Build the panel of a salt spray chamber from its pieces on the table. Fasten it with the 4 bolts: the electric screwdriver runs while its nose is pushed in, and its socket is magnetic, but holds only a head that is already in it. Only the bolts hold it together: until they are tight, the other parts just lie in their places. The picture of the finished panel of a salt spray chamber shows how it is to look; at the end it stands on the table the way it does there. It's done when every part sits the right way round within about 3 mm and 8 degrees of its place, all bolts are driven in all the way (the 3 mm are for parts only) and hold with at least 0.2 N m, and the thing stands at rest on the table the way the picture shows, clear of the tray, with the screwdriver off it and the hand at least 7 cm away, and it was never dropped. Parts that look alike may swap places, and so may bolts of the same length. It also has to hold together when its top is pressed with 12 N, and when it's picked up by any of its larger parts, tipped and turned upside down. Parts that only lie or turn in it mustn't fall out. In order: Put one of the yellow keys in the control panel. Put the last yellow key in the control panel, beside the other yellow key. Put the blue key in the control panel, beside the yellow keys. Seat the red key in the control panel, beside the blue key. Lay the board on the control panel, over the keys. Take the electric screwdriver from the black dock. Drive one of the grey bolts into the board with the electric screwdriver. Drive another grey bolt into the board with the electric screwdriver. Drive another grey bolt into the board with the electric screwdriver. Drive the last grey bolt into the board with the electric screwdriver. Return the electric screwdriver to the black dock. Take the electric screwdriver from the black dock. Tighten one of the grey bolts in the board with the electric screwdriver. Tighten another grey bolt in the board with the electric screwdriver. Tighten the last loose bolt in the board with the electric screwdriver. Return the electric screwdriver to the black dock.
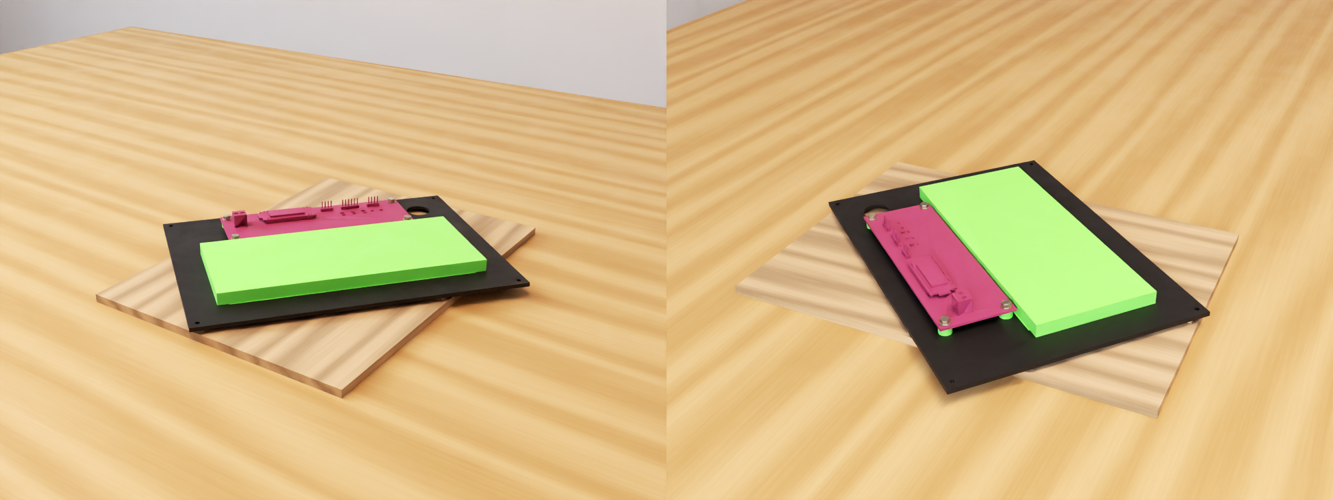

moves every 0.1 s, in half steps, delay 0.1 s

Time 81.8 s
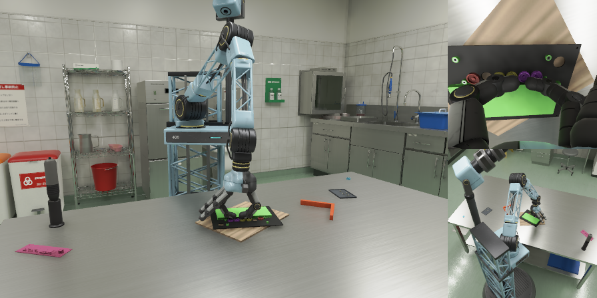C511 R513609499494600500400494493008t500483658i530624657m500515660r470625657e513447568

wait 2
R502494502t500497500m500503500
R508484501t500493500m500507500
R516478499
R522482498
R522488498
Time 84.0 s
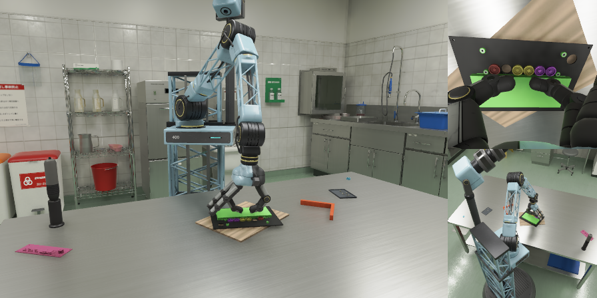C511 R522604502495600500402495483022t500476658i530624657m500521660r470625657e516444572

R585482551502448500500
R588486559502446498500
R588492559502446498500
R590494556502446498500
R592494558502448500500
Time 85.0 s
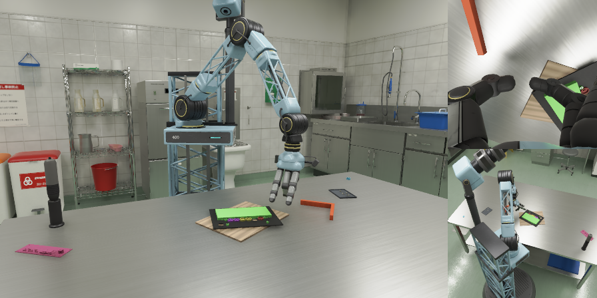C511 R567599532498600499458498409022t500476658i530624657m500521660r470625657e526437588

R583496566502448498500
R584494568502448500500
R584494570500450500500
R584496570500450498500
R582500572502450498500
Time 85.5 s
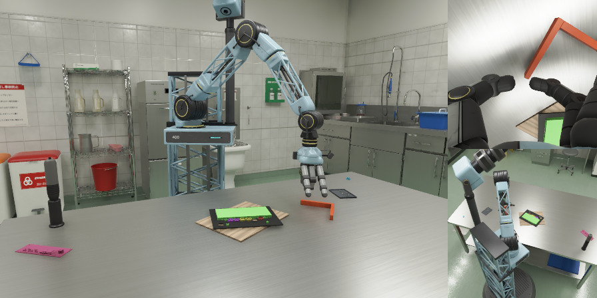C511 R590597550499600498505498400022t500476658i530624657m500521660r470625657e532438595

R580502572502450498500
R579504574502450498500
R577504575500450498500
R575504573500450498500e526520510
R577502575500450498500
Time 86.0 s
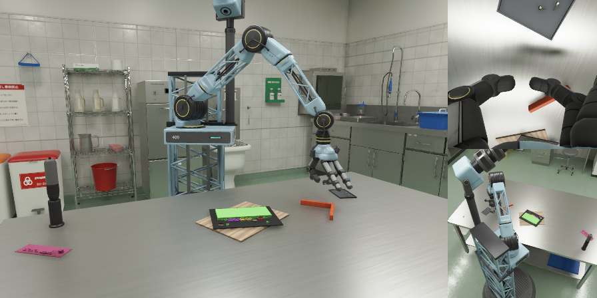C511 R611598570501600499549499413022t500476658i530624657m500521660r470625657e539441600

R575502575502450498500
R577500577502450498500
R577502575500450498500
R573506575500450498500
R572506580500450498500
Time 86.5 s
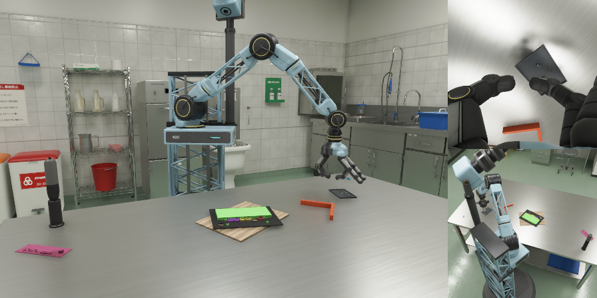C511 R631599590502600500583498445022t500476658i530624657m500521660r470625657e547448604

R567508578500450498500
R568508582500450498500
R566508585500450498500
R566506585500450498500
R566508583499450496500
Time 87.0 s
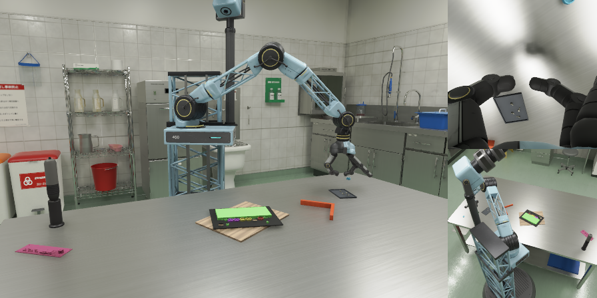C511 R649601612502600500599498489022t500476658i530624657m500521660r470625657e557457610

R564508585499450496500
R564508583499450496500
R562510581500452498500
R556514574500456498500
R539522552502470498500
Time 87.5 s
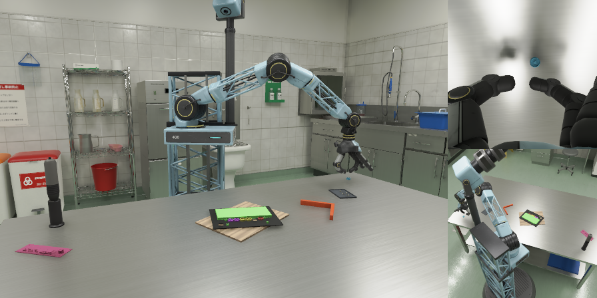C511 R666604634503600502594496534022t500476658i530624657m500521660r470625657e566470617

R516530526502484498500
R503524506
R500510502500500498500
hold
hold
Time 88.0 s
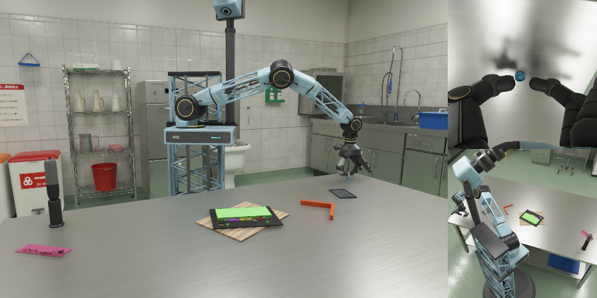C511 R669609639504600502590495544022t500476658i530624657m500521660r470625657e570477620

hold
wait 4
R498504498
R497512494
R497518494
R497518496
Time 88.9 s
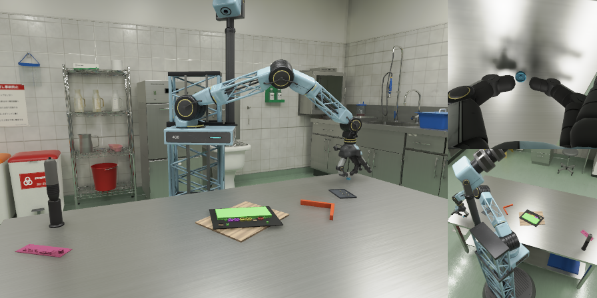C511 R669610638504600502590495544022t500476658i530624657m500521660r470625657e570478620

R498512500
R500506500
hold
hold
hold
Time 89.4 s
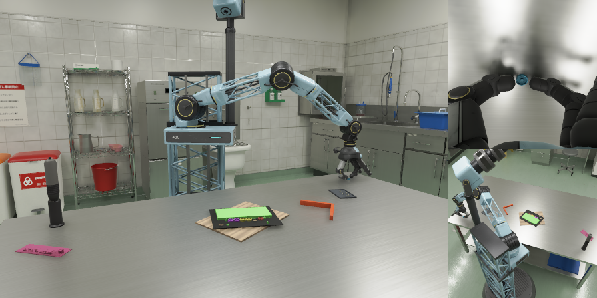C511 R669612638504600502590495544022t500476658i530624657m500521660r470625657e571479620

Rt500503500m500498500
Rt500506500m500495500
hold
Rm500495500
Rt500503500m500495500
R498500500t500499499m500499499
Rt500501499i500497503m500496498r500497502
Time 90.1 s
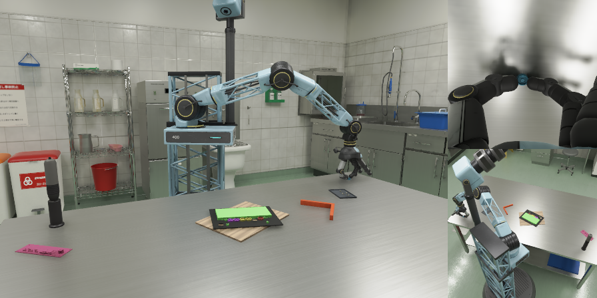C511 R669612638504600502590495544013t500481658i530624657m500517661r470625657e571479620

Rt500502498i500493506m500495497r500492507
R500496500i500493506r500492507
R500484500t500503499i500492506m500494498r500492506
R500472502i500492506r500492506
R498468500i500492506r500492506
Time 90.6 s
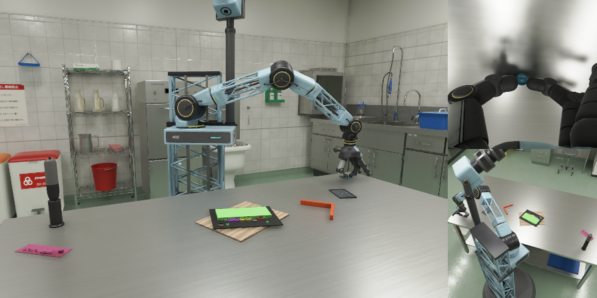C511 R669611638504600502590495544013t500481658i530616664m500517660r470615665e571479620

R498474500t500504498i500492505m500494497r500492505
Ri500492505r500492505
Ri500493504r500496502
R500500500i500492504r500495503
Ri500493504r500495503
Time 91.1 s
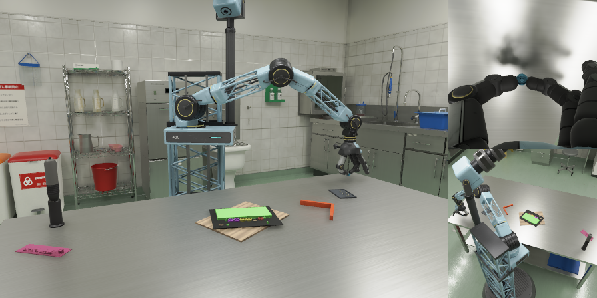C511 R669607638504600502590495544012t500480658i530606671m500516660r470605671e569475620

Ri500494503r500494503
Ri500494503
Ri500496502
Ri500497501r500497501
Ri500498501r500497501
Rr500496501
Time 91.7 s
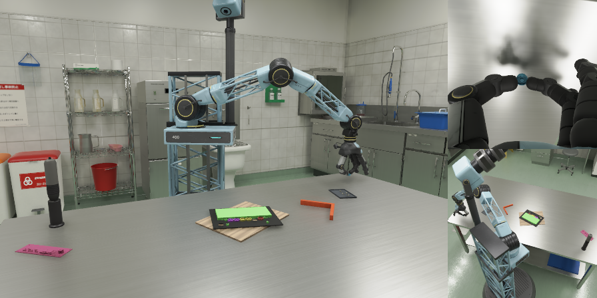C511 R669607638504600502590495544012t500480658i530595676m500516660r470598675e569475620

R498498498
R487498484
R474496464
R458490438502502500500
R447486423
R440486415502502500500
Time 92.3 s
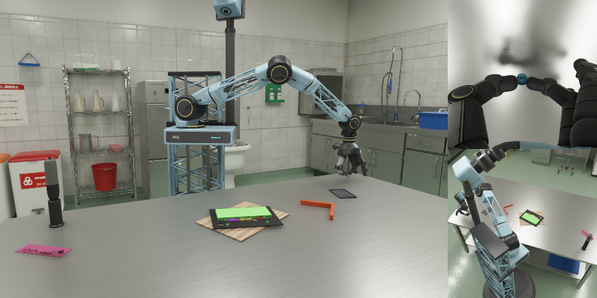C511 R665606633504600502590495543012t500480658i530595677m500516660r470594676e566471615

R438486415
R435486413502502502500
R433486413502504502500
R431488414
R430488418500502500500
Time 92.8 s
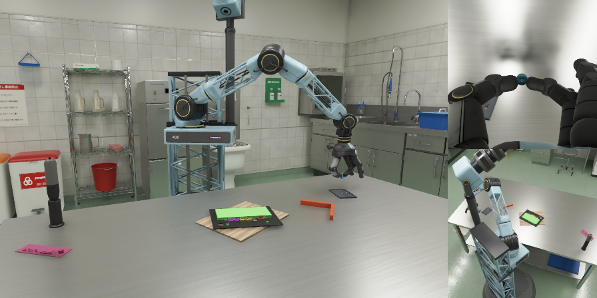C511 R648602608505600504591494541012t500480658i530595677m500516660r470595676e554461600

R428488418500502500500e442472444
R428488418502504500500
R426488417
R426490419502504500500
R425494423500504500500
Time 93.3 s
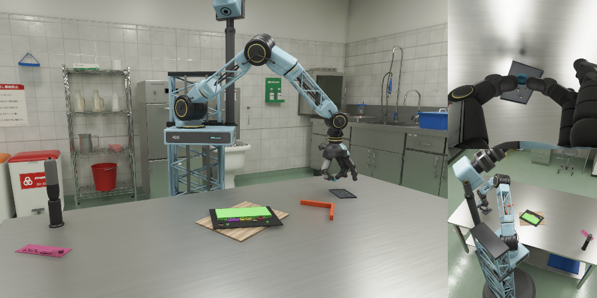C511 R629599586506600505592493539012t500480658i530595677m500516660r470595676e539453586

R423496423500504502500
R423496423500504502500
R422496419502504500500
R421496422502504500500
R421498426500504500500
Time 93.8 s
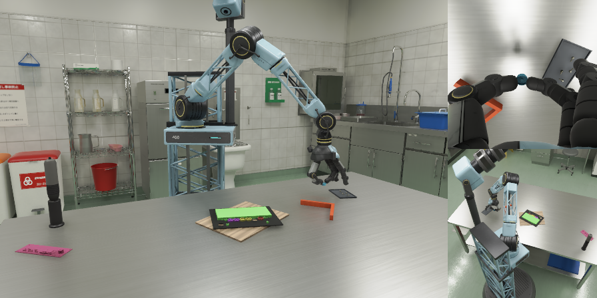C511 R609598565507600505593492536012t500480658i530595677m500516660r470595676e523448575

R423496427500506500500
R421496428500506500500
R419498426500504500500
R418500428500504500500
R418502430500506500500
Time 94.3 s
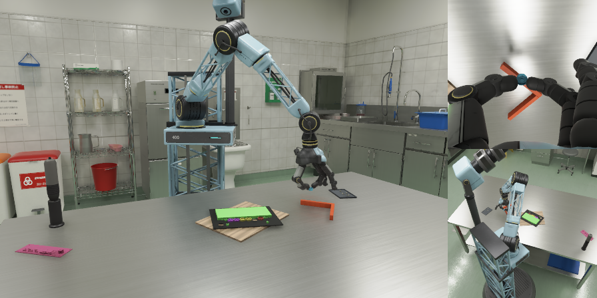C511 R591597547508600505594491532012t500480658i530595677m500516660r470595676e507445566

R418502430500506500500
R418502432500506500500
R416504432500506500500
R415506435498506498500
R415508435498506498500
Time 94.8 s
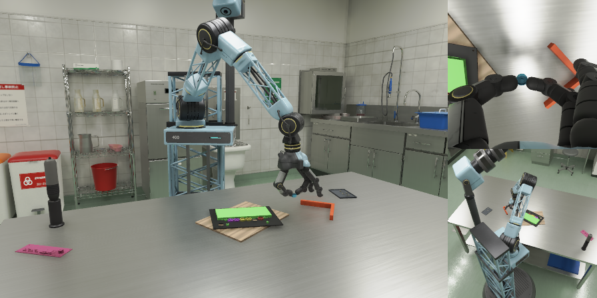C511 R569598529508600505596491527012t500480658i530595677m500516660r470595676e491444559

R415510435498506500500
R413510435500506500500
R411510439500506498500
R409510440498506498500
R414510443498506500500
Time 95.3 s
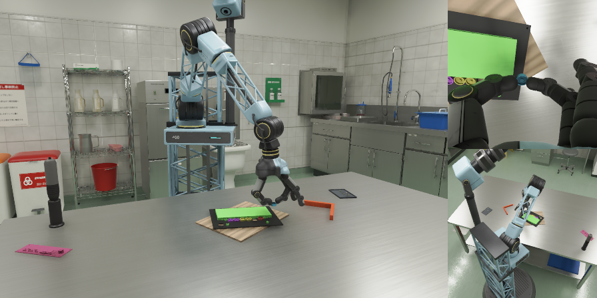C511 R547600511510599503597490522012t500480658i530595677m500516660r470595676e475446553

R421512450498506500500
R446520468
R474528488
R496522499
hold
